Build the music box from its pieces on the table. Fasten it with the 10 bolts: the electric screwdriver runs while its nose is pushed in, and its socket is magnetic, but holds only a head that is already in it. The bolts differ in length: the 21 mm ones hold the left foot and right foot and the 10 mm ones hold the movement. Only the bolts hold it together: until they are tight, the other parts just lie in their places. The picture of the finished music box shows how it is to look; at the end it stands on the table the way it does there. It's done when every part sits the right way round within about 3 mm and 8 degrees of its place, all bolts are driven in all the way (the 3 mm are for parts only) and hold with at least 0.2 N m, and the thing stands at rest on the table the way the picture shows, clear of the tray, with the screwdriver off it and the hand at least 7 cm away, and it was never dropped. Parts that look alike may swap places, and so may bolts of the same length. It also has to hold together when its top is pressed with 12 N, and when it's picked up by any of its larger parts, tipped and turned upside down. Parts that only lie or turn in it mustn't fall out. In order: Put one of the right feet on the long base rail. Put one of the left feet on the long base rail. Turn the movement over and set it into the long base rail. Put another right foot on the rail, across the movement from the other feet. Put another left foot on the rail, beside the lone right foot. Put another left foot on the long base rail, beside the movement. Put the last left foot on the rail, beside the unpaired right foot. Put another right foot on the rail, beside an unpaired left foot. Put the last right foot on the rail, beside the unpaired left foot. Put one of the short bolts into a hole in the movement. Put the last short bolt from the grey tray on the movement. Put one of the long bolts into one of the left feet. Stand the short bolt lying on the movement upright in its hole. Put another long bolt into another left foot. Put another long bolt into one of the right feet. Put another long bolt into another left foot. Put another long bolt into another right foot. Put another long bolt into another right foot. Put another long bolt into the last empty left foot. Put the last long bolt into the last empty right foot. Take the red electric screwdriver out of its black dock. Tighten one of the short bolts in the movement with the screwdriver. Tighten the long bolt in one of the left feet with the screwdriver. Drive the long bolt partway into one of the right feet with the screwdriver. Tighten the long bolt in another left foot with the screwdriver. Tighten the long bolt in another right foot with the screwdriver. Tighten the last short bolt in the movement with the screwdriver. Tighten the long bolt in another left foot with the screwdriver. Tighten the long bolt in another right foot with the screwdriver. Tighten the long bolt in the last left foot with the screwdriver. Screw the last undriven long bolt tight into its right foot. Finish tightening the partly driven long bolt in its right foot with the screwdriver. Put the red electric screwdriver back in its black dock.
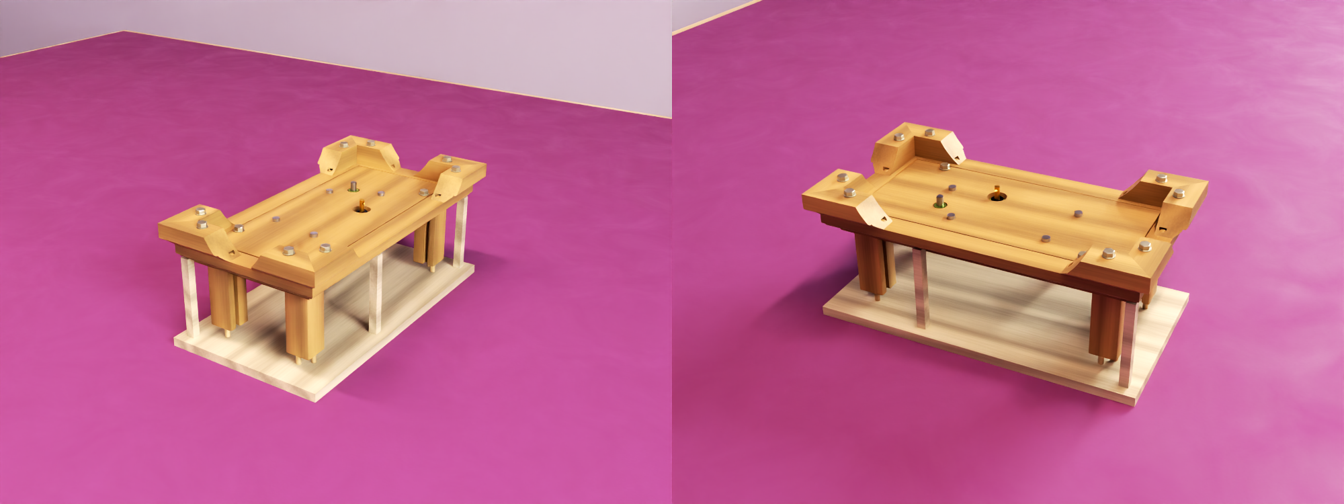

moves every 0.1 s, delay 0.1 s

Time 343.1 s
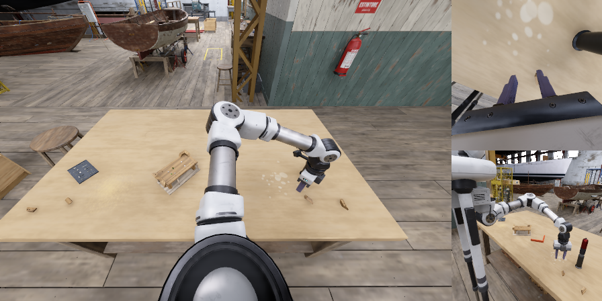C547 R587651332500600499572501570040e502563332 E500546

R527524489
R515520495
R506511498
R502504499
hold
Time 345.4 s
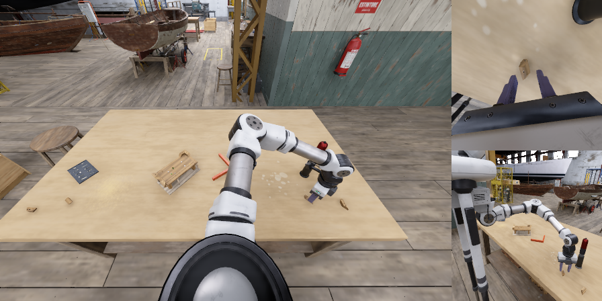C546 R600664327500600499572500569040e515571332 E500546

R500513502
R501506501501499500500
R502500502
R502497503
R502497503
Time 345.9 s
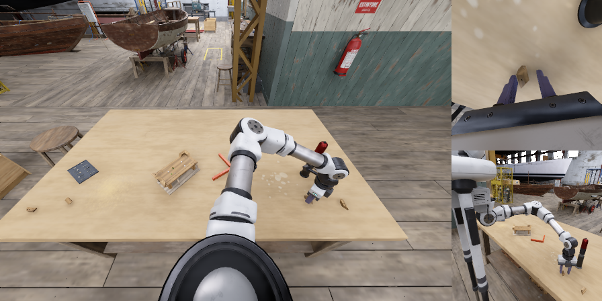C547 R600669329500600500572500570040e517574332 E500546

R503497503
R503497503
R503497503
R502497502
R499494500
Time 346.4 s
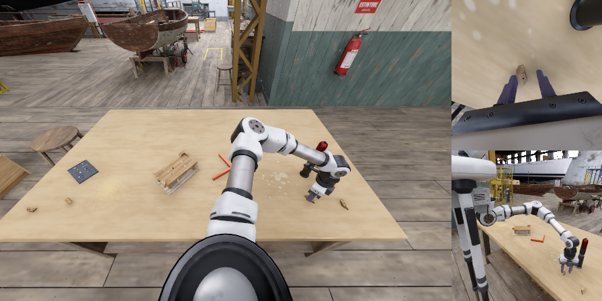C547 R601667330500600500572500570040e517574332 E500546

R495491498
R492491497
R492493497
hold
hold
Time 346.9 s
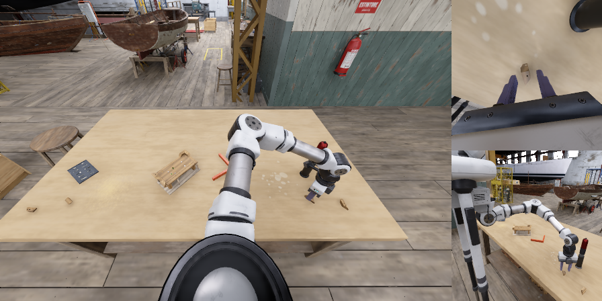C547 R599663330500600500572500570040e514571332 E500546

hold
hold
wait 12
R499503500500500500492
R499509500
R499514500
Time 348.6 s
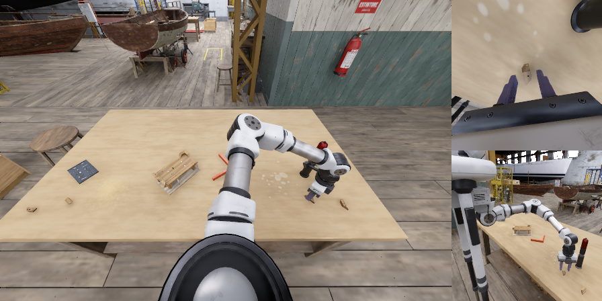C547 R598664329500600500572500570040e514571332 E500546

R500514500
R501510500499500500476
hold
R500501500
R500501500501500500500
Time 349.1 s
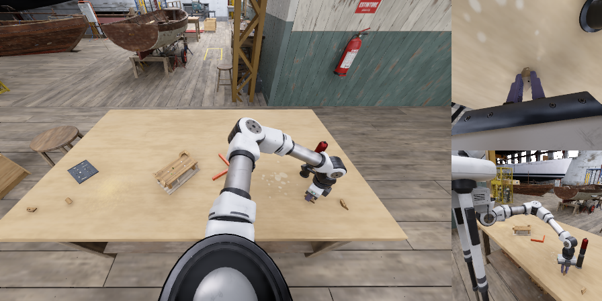C547 R598669329500600499572501570016e515574332 E500546

hold
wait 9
R499498500
R495488501500499500500
R489477503500497500500
R478470506500492500500
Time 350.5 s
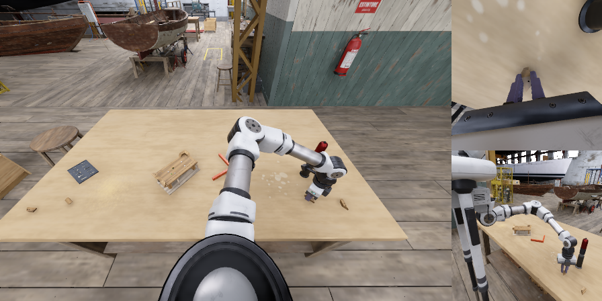C547 R597667329500600500571500570016e514573332 E500546

R468470508499487500500
R460474510499484500500
R456478511500483501500
R454481512500483501500
R453483513499484500500
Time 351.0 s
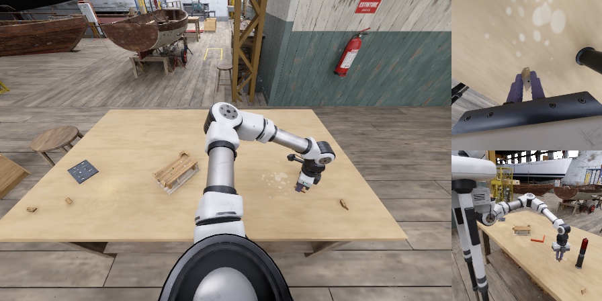C547 R577651335500600500550500586016e491559331 E500546

R452486514499484500500
R451488513500484501500
R449489512500484501500
R448490513500483500500
R448492513500483500500
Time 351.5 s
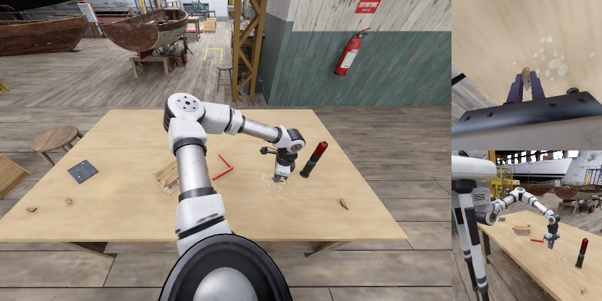C547 R554645341500600500525500597016e471552325 E500546

R449493513500484500500
R450494514499484500500
R450494515499484501500
R450495515500484501500e469496477
R451496513500484500500
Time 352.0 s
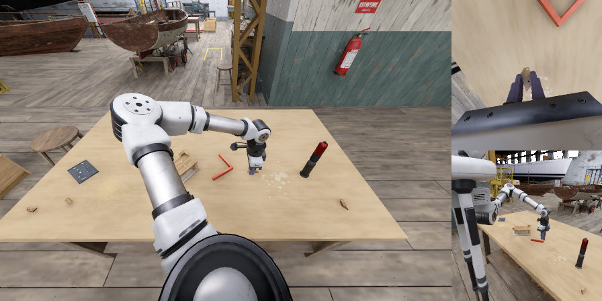C547 R526641348501600499495501600016e451547312 E500546

R452496512500484500500
R452496512500483501500
R451496512500483501500
R451498513500484500500
R450499514500483500500
